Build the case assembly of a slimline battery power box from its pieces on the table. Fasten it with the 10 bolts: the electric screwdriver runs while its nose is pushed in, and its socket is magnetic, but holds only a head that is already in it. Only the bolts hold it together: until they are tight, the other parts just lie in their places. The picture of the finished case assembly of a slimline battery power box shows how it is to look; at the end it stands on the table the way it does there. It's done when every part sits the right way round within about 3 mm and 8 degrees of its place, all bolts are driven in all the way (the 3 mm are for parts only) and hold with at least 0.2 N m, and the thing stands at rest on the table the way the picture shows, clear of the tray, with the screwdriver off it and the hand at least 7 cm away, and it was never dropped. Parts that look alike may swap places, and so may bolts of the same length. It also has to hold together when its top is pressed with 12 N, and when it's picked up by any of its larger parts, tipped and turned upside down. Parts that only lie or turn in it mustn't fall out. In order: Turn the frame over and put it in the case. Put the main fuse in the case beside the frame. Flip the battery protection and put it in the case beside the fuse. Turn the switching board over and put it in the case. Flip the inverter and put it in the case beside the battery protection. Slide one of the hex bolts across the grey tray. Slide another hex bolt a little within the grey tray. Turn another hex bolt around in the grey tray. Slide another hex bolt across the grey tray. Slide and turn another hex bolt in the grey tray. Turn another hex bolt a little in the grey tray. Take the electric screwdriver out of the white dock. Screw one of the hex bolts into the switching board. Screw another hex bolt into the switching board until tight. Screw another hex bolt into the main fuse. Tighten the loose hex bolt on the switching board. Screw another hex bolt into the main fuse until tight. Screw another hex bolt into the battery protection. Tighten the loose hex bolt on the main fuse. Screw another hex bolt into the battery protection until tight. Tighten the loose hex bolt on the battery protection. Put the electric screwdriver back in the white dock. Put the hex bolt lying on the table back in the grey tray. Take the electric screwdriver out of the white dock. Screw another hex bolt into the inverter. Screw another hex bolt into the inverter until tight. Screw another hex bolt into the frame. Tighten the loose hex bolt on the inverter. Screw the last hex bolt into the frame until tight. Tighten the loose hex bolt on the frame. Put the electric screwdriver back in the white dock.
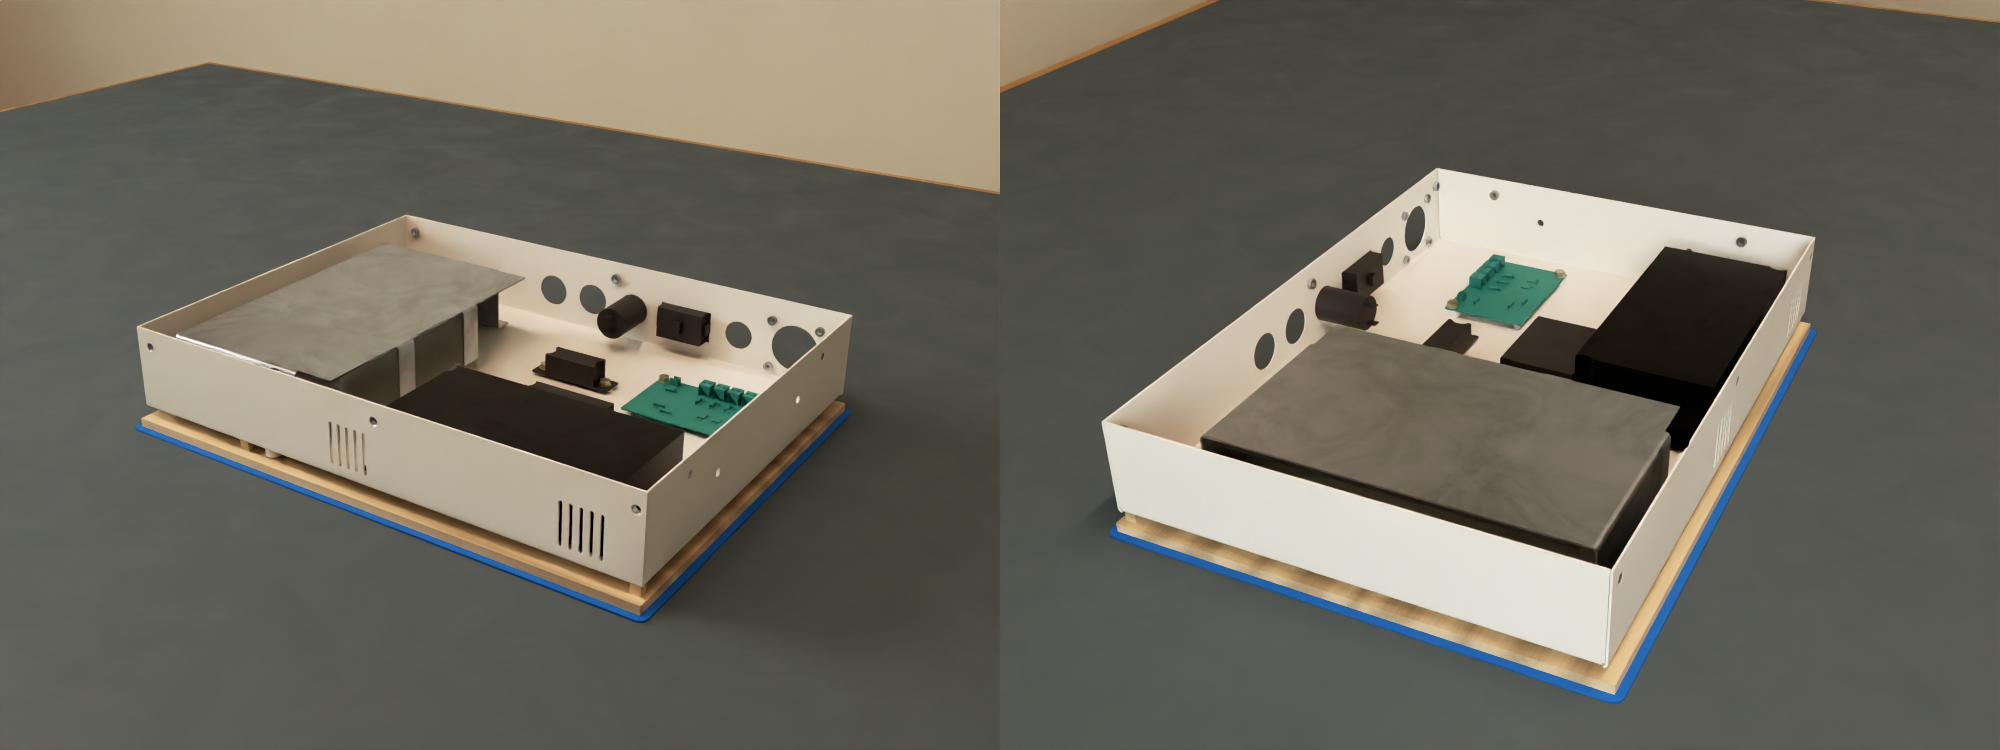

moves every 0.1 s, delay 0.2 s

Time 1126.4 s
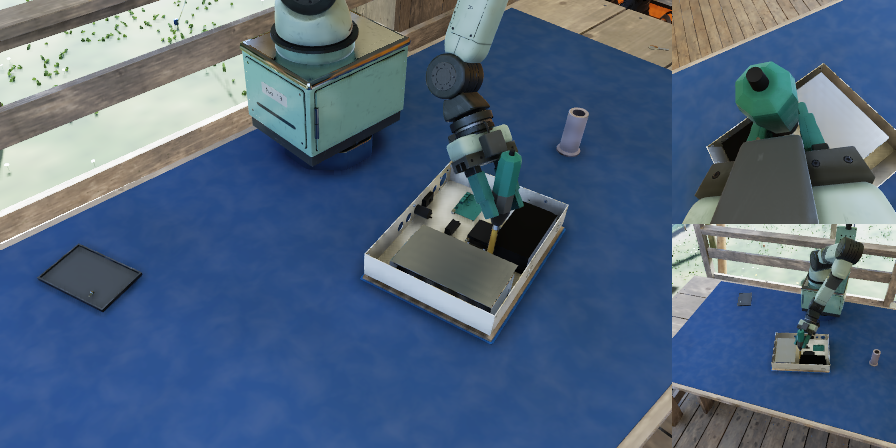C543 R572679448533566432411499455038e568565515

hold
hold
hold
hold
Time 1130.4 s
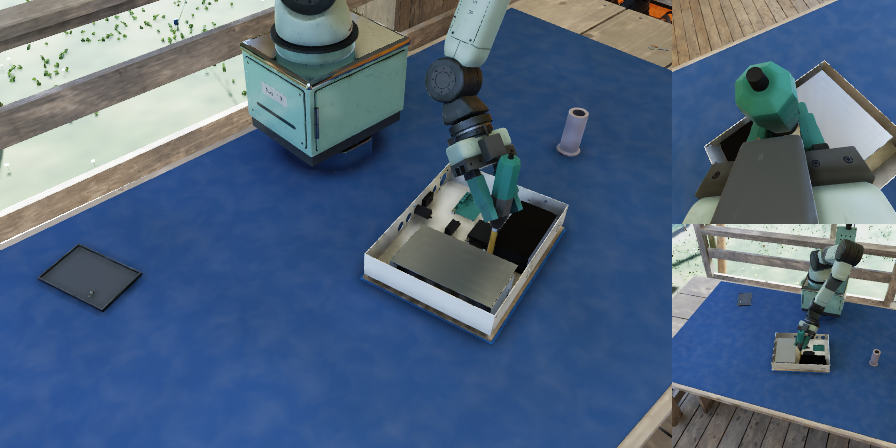C543 R572680448533566432411499455038e569566514

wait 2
R500501500
R500498500
R500495500
R500492500
R500490500
R500489501
R500493500
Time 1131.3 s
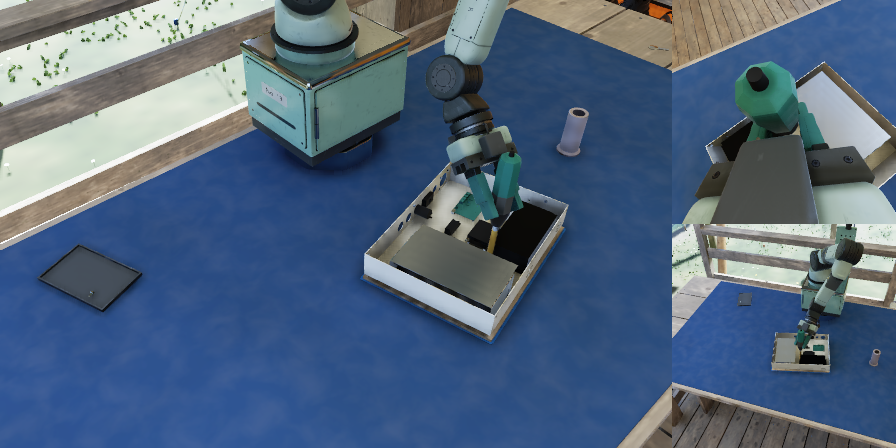C543 R572678448533566433411498455038e567563515

hold
R500498500
hold
hold
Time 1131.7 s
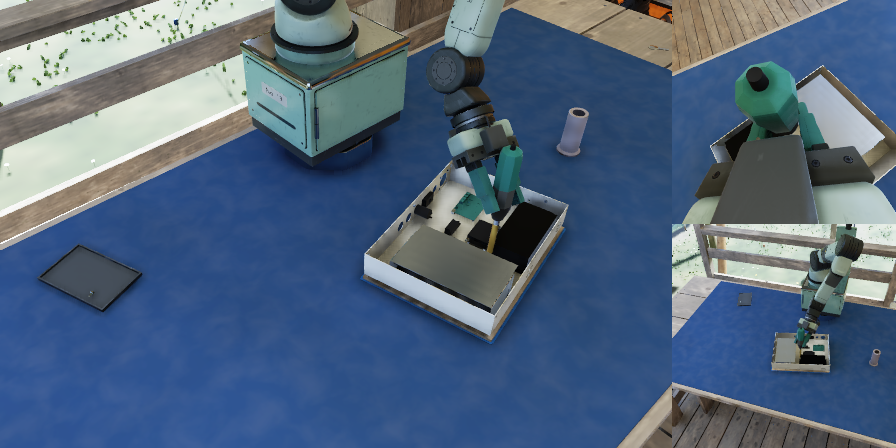C543 R572676448532566433411498455038e566562516

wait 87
R499498500
R499493499
R499488498
R499486498
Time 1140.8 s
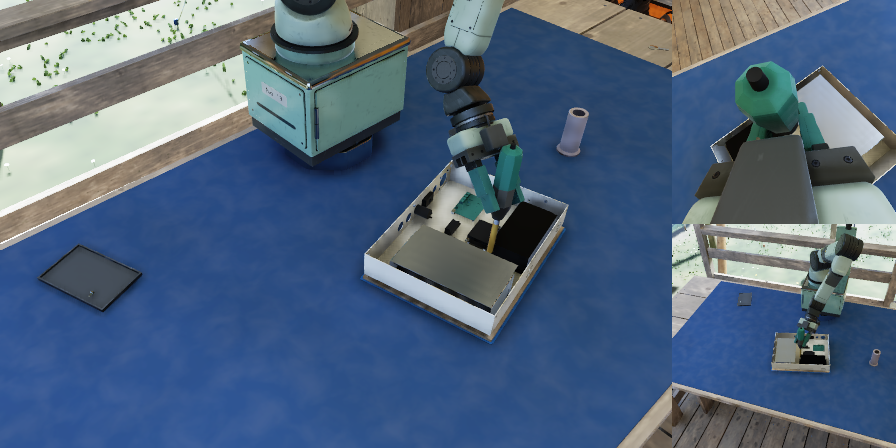C543 R571675448533566433411499455038e565561516

R499484498
R500479497500498502500
R498475493501495504500
R490475482503491507500e469474489
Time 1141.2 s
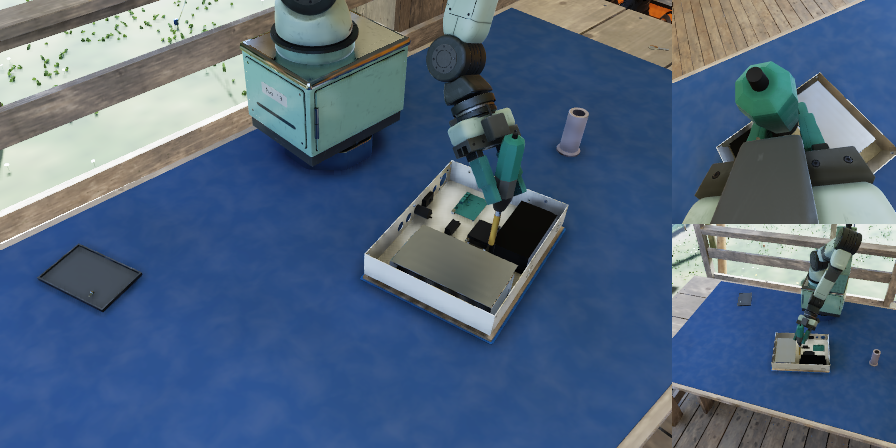C543 R571668447533567433411498454038e560554517

R479481471503489509500
R469490464502488510500
R464498463502487510500
R459501464502487511500
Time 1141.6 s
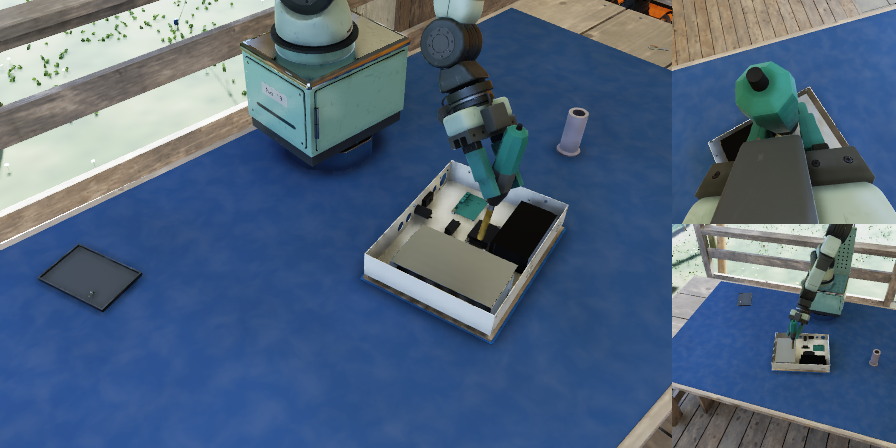C543 R564661436534573441420489441038e547545509

R457502468501487511500
R454502473501487511500
R453502478500488511500
R451502481500488511500e478502479
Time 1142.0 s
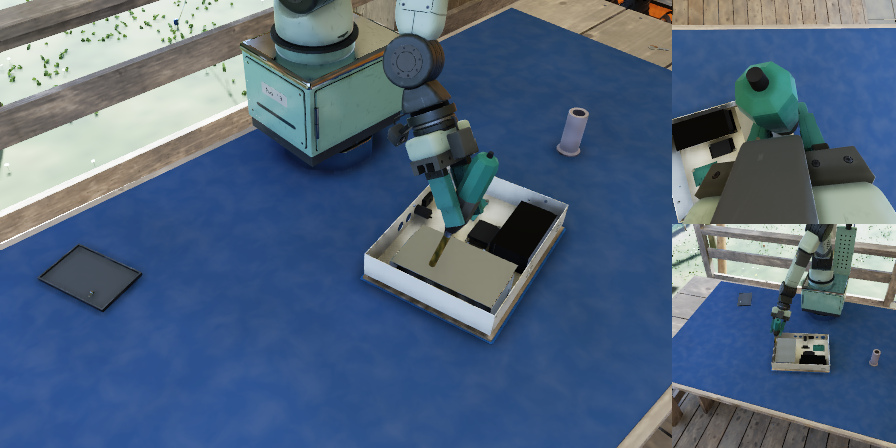C543 R546662422532580449435479427038e533544493

R451504486499488511500
R449504489499488511500
R446505494498487511500
R446505499498488510500
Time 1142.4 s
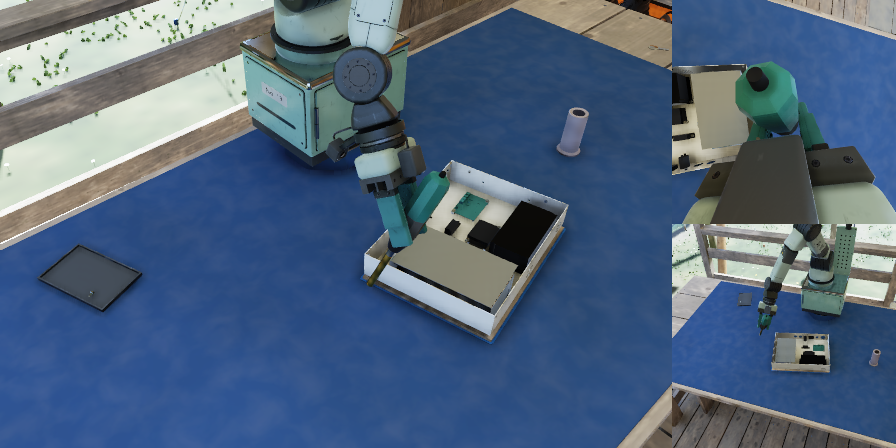C543 R524664416527584453454469417038e524546485

R445506504497488510500
R446506507497488510500
R446506510497488510500
R447506512496489509500
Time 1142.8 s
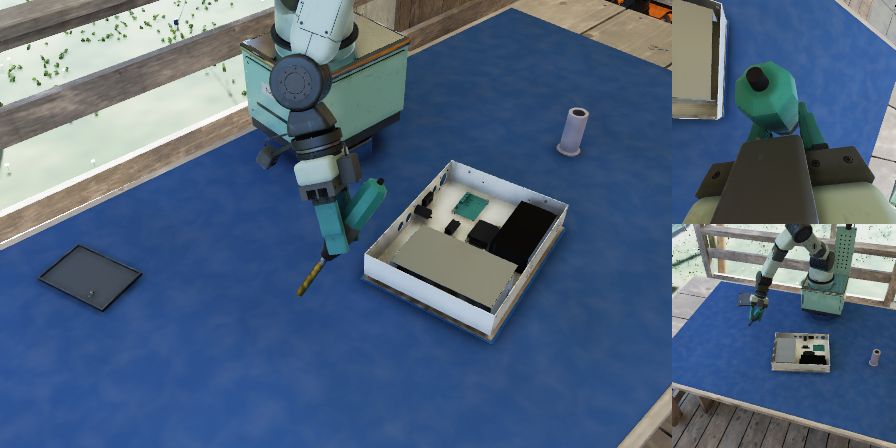C543 R502667417523586455475460412038e518548478

R450506513496489509500e485511484
R450506516496489509500
R451506519496490508500
R452505520495490507500
